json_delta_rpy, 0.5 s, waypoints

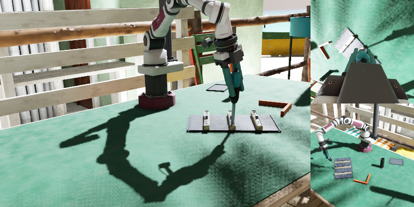R 518 -72 159, 2 29 -96, -11 -95 -29, 27. Camera 1165 -850 396, -78 56 -26, 60 80 -5

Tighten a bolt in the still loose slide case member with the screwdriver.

{"arm": {"position": {"x": 3.6, "y": -0.9, "z": -0.8}, "rotation": {"roll": -0.7, "pitch": -1.9, "yaw": -0.3}, "grip": 0.01}}
